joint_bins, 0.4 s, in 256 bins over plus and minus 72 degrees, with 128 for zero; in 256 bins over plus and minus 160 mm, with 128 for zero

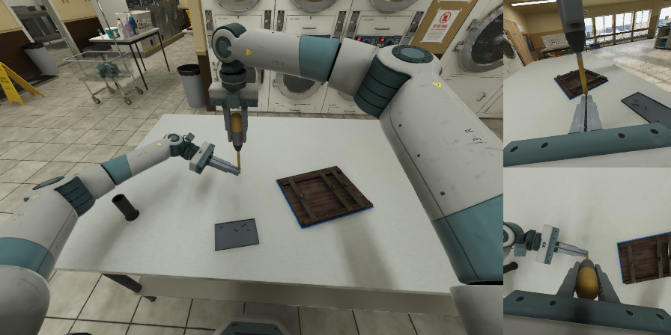R joints 103 3 -90 74 -79 94 72, 635 79 270, 1 0 -100, -1 -100 0, 35. L joints 61 40 -71 76 -39 66 -88, 637 90 110, -17 -93 -32, -98 18 0, 2. Torso joints 650. Base. Camera 139 6 619, 72 4 -70, 5 -100 0

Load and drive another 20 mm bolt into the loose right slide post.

128 129 128 129 128 128 130 50 128 128 128 128 128 128 128 0 128 128 128 128
